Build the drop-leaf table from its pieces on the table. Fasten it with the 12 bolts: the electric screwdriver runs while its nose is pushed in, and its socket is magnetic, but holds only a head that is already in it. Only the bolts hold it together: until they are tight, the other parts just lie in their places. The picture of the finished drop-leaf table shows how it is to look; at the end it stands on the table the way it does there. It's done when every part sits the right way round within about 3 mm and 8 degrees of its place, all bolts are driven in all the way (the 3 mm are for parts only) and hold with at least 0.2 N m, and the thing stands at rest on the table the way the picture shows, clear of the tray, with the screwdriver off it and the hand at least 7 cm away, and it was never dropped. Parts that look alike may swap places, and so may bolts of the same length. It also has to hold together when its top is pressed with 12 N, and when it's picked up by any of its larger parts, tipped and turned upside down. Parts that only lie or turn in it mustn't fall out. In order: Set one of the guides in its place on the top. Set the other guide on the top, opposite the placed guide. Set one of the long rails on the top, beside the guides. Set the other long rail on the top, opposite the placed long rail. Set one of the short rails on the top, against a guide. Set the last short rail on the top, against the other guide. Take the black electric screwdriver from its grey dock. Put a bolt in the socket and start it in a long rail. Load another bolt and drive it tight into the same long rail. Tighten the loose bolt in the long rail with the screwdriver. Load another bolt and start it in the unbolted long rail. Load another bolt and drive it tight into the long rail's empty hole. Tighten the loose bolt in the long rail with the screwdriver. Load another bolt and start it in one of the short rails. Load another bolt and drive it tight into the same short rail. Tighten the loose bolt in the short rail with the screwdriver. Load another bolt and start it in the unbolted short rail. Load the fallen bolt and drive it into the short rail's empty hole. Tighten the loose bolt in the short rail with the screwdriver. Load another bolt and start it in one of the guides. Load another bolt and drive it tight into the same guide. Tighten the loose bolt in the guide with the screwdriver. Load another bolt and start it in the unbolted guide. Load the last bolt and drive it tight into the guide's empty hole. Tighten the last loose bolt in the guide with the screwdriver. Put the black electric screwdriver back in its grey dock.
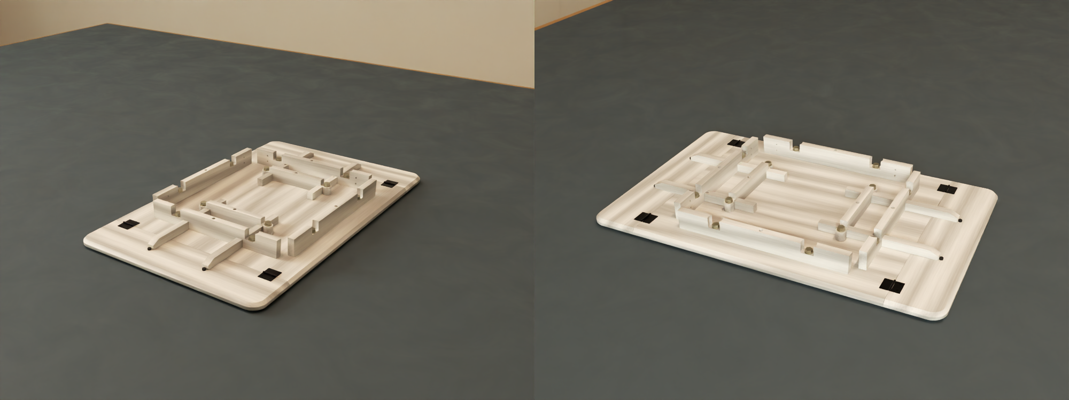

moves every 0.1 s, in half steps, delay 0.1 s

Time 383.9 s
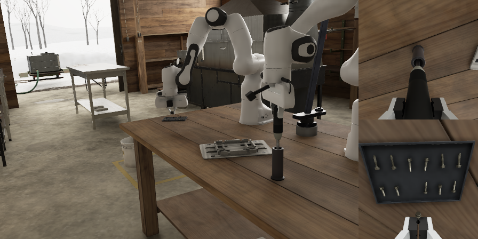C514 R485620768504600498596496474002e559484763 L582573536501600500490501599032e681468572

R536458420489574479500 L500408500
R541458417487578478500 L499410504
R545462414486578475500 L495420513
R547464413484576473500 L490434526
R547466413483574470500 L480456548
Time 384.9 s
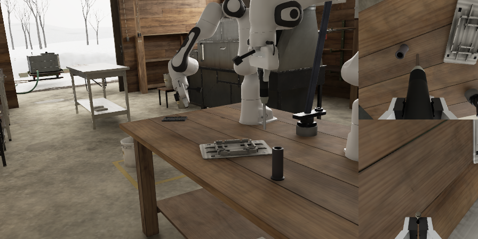C514 R509602723521584450482453413002e577471739 L574547558502600499489501599032e690468577

R547492407469560452500 L463502593
R549498409466556447500 L463502595
R549504409463552444500 L463502595
R547510407462548441500e452518538 L463500595
R545516406459542438500 L463500593
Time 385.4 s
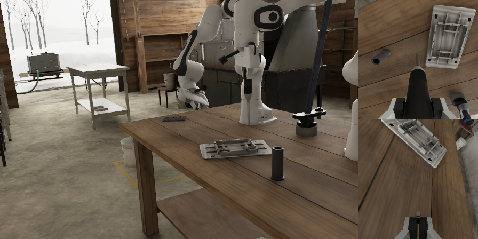C514 R522601698519555419422458453002e576472738 L565548583502600499489501599032e682468578

R540520408457536437500 L463500595
R534522413461528443500 L465502594
R531522417468520454500 L465504594
R522516429479512471500 L465502594
R514512444489506483500 L465502594
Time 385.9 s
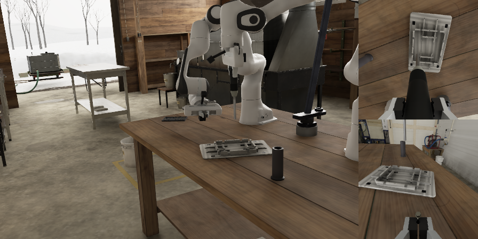C514 R531606675513517402401494485002e555484753 L555548608502600499489501599032e670469580

R508508462 L465502594
R505504476 L465502594
R502502490 L467502594
R501500496498500499500 L465500596
L465502596
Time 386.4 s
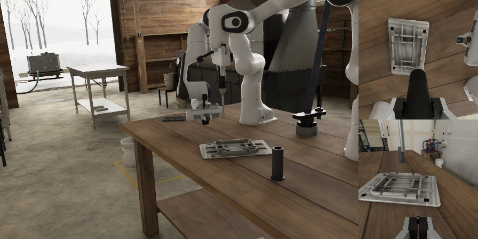C514 R533608667513513402401498487002e548489753 L546549634502600499489501599032e654473583

L465502594
L465502594
L466502592
L467508584
L472514571
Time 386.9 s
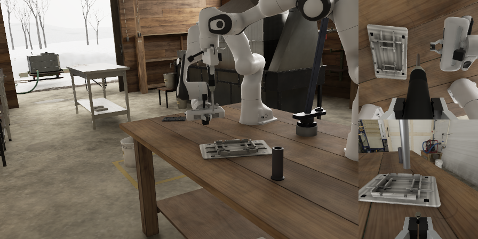C514 R533608667513513402401499487002e548490753 L536550659502600499489501599032e636483590

L480520548
L490520528
L495516513
L499512504
L500504500
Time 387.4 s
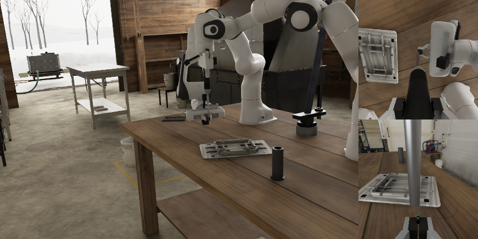C514 R533608667513512402401499487002e548490754 L533555668501600499490501599032e628491596

hold
hold
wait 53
L498502499
L496506499
L496510500
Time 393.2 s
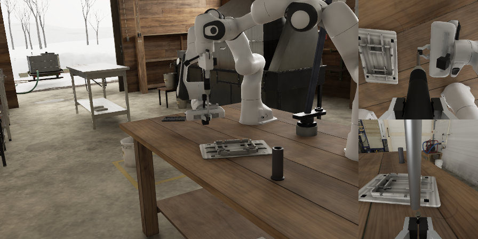C514 R533608667513512402401499487002e548490754 L532556668501600499490501599032e628491596

L496510500
hold
L498502499
hold
hold
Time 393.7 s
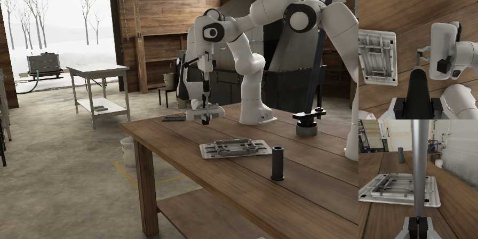C514 R533608667513512402401499487002e548490754 L532558668501600499490501599032e627492597

hold
hold
hold
hold
hold
hold
hold
hold
hold
hold
L502498501
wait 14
L500502500
L500508500
L500514500
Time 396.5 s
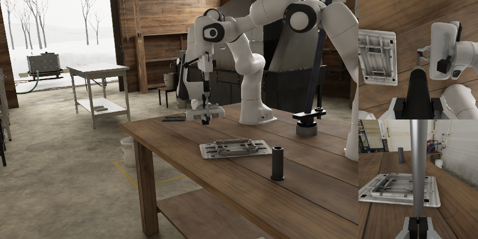C514 R533608667513512402401499487002e548490754 L532558668501600499490501599032e627492597

L500516500
L502518501
L503514499
hold
L500508500
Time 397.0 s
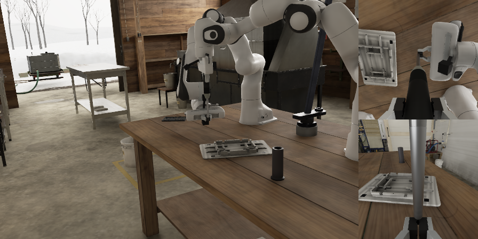C514 R533608667513513402401499487002e547490754 L532560668501600499490501599032e627492597

L500502500
L500494500
L500492500502502501500
hold
L499496502
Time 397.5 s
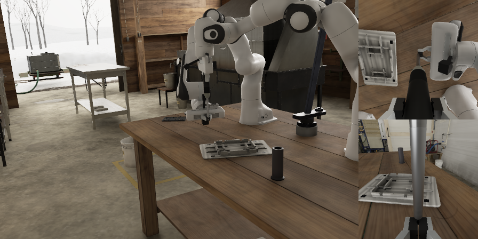C514 R533608667513512402401499487001e548490754 L532560668501600499490501600032e627492596

hold
hold
hold
hold
hold
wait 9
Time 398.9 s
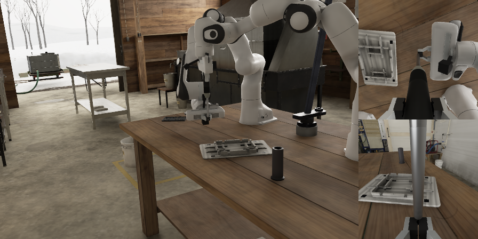C514 R533607667513512402401499487001e548490754 L532559668501600499490501600032e627492597

hold
hold
hold
hold
hold
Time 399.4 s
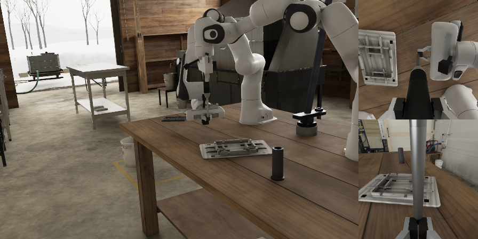C514 R533607667513512402401499487001e548490754 L532559668501600499490501600032e627492597

hold
hold
hold
hold
hold
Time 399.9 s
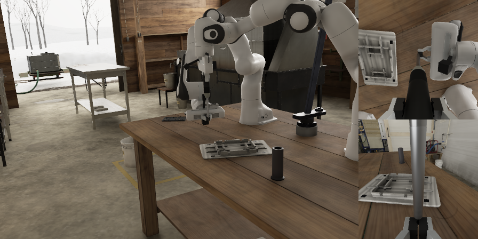C514 R533607667513512402401499487002e548490754 L532559668501600499490501600032e627492597

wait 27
R500502500502500501515
R500502500502500501512
R501500498500500500500
hold
hold
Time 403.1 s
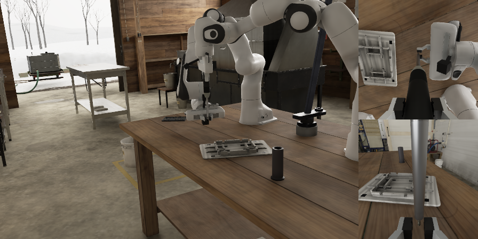C514 R533608667513513402401499487014e548490753 L532559668501600500490500600032e628492596

hold
R499500502 L500496500
L500492500
R498500506 L500484500
R498498512 L500476500
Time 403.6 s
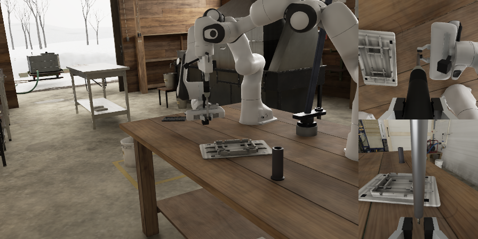C514 R533608667513513402401499487014e548490753 L532558668501600500490500600032e628492596

R495496524501500503500 L500472500
R492496540502498507500 L500476500
R484498554506496517496 L500482500
R475500563512494532500 L500488500
R465502570517488547500 L501496496
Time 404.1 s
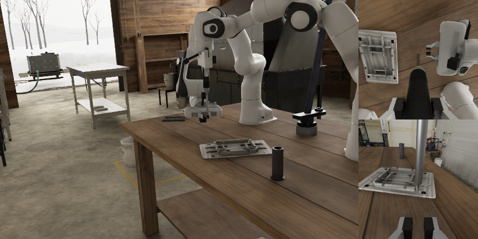C514 R530607677513517402402490485014e552487754 L532553668501600500490500600032e628491596

R458508578522484561500 L507506488
R455510581526478569500e541472487 L513514471
R452508584529472572500 L521522454500498500500
R449508586529468571500 L527530438
R451510586528464568500 L534538425
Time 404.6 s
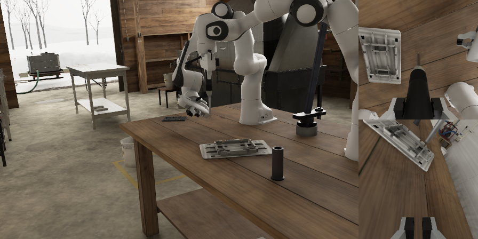C514 R519609699512545412428442461010e562479751 L535557661501600500490500599032e632487593

R451510586530458564500 L536542420
R451510586530454562500 L538544420
R451512586532452559500 L535544428
R450512588531450554500 L527544439
R452510589532444552500 L518542458
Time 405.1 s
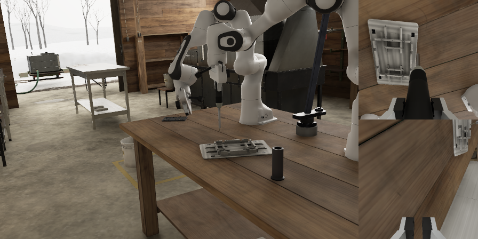C514 R506612722510573432491432427010e566477749 L545569641501600500490500599032e643478586

R451512591531440548500 L510538478
R452514589533438544500 L503530491500498500500
R453514587532438540500e487512523 L501520496
R451514586534434536500 L500510500
R450516588534432530500
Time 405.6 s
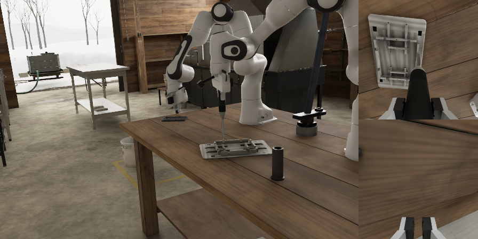C514 R493615746506591460558464427010e565478753 L546577636501600500489500599032e643478584

R451516586535432526500
R451516586535432521500
R454518577532436516500
R462524563528448510500
R473530543521462508500
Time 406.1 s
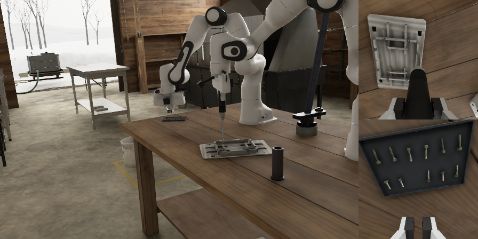C514 R481619769502600491596495471010e558483758 L546578636501600500489500599032e643478584

R485534524511478504500
R494532511506490502500
R497524501
R498514499
hold
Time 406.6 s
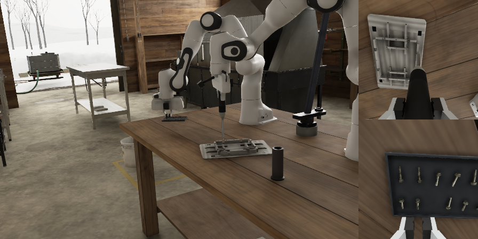C514 R478626773500600499599500485010e552489760 L546578636501600500489500599032e643478584

hold
R500500500
hold
hold
hold
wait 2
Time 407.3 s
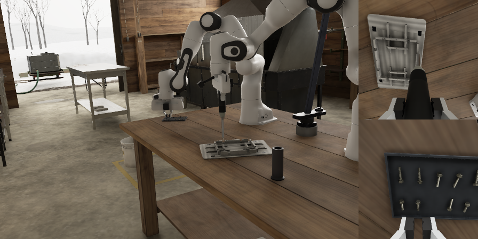C514 R478627773500600499599500485010e551489760 L546578636501600500489500599032e643478584

hold
hold
hold
hold
hold
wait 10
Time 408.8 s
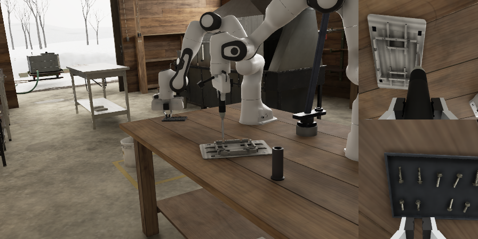C514 R478627773500600499599500485010e551489760 L546578636501600500489500599032e643478584

hold
hold
hold
hold
hold
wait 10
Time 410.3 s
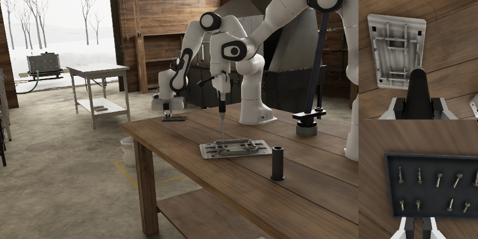C514 R478627773500600499599500485010e551489760 L546578636501600500489500599032e643478584

hold
hold
hold
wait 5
L501500498
L501506496
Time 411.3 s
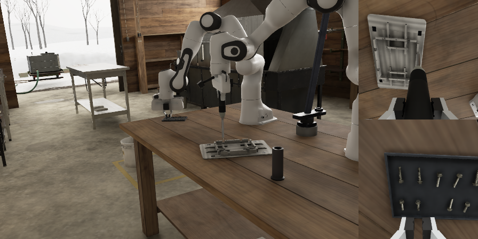C514 R478627773500600499599500485010e551489760 L547578636501600500489500599032e643478584

L500508494
hold
hold
hold
hold
hold
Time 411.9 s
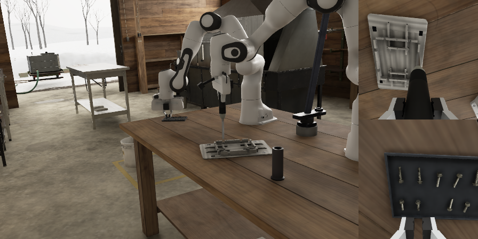C514 R478627773500600499599500485010e551489760 L547579635501600500489500599032e643478584

hold
hold
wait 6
L500500500
hold
hold
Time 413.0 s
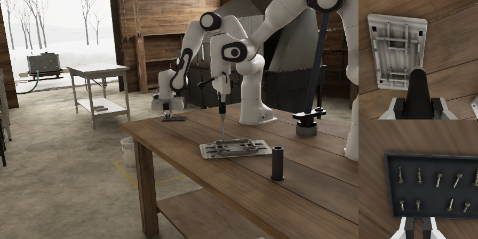C514 R478627773500600499599500485010e551489760 L547579636501600500489500599032e643478584

hold
hold
hold
hold
hold
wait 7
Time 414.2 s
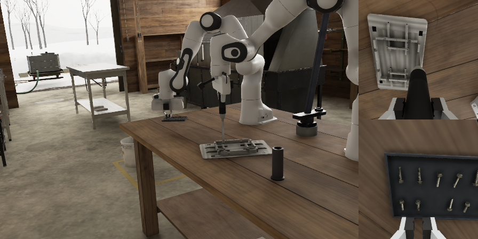C514 R478627773500600499599500485010e551489760 L547579636501600500489500599032e643478584

hold
L500502500
L500506500
L500506500
L502508501
L502510501
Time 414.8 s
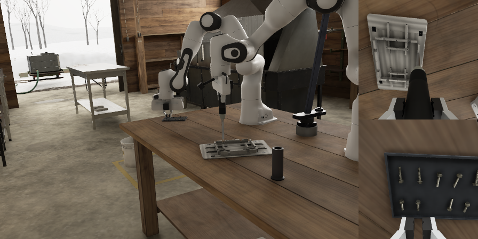C514 R478627773500600499599500485010e551489760 L546579636501600500489500599032e642478584

L500498500
L500496500
hold
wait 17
L502498501
L502496501
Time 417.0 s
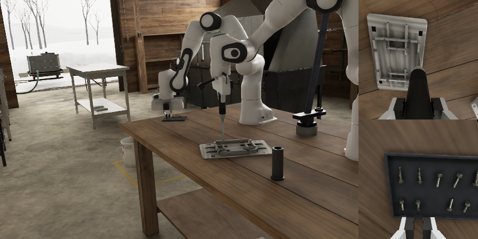C514 R478627773500600499599500485010e551489760 L547580636501600500489500599032e642478584

L501494503
hold
hold
hold
hold
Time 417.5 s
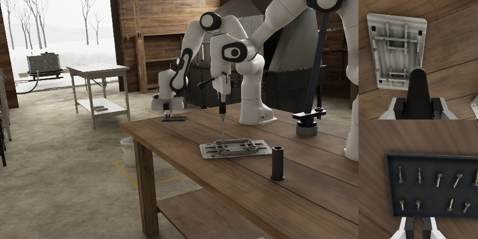C514 R478627773500600499599500485010e551489760 L547579636501600500489500599032e643478584

hold
hold
hold
hold
hold
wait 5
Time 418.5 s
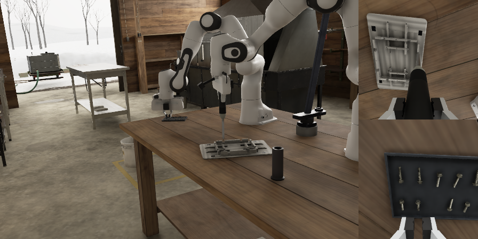C514 R478627773500600499599500485010e551489760 L547579636501600500489500599032e643478584

L501498498
hold
hold
hold
hold
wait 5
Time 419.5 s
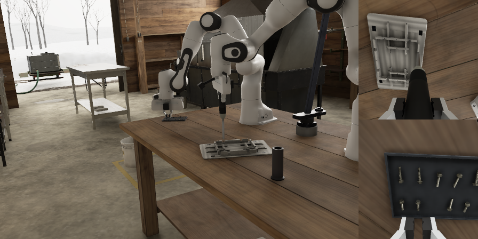C514 R478627773500600499599500485010e551489760 L547579636501600500489500599032e643478584

hold
hold
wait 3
L498498499
hold
hold
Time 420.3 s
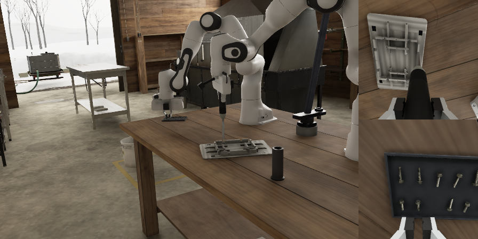C514 R478627773500600499599500485010e551489760 L547579636501600500489500599032e643478584

hold
hold
hold
hold
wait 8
L500500500
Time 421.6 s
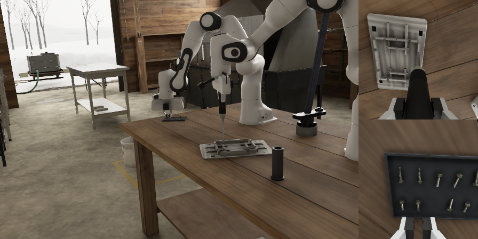C514 R478627773500600499599500485010e551489760 L547579636501600500489500599032e643478584

L500504500
L500506500
L500504500
L500504500
L500506500
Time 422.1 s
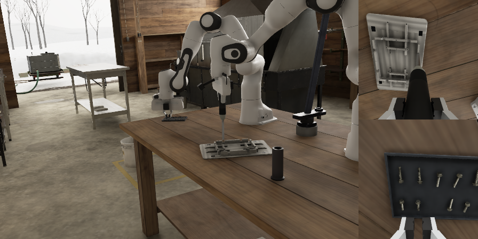C514 R478627773500600499599500485010e551489760 L547580636501600500489500599032e642478584

L500506500
L500504500
L500502500
L500502500
L500502500
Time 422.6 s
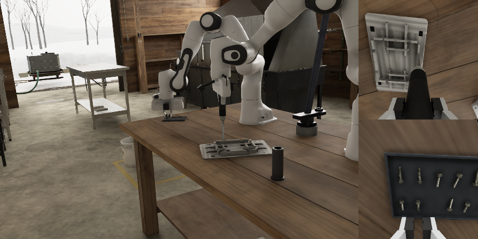C514 R478627773500600499599500485010e551489760 L547582636501600500489500599032e641479584

hold
hold
L500498500
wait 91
R500504500 L500500500
R500510500 L500502500
R500516500 L500504500
R499518502 L500508500
R500516500502500501500
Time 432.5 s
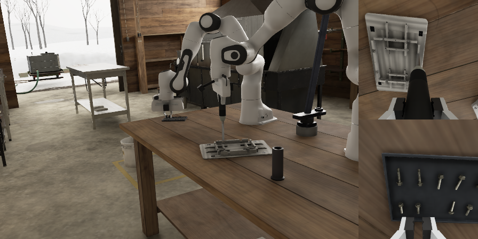C514 R477629774500600499599500485010e550490761 L547582636501600500489500599032e641479584

R500510500
R500506500
L502508501
R501504498
R500504500
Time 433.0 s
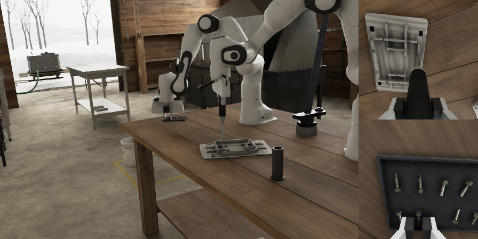C514 R477632774500600500599500485010e548492761 L546582636501600500489500599032e641479584

hold
hold
hold
hold
L500504500
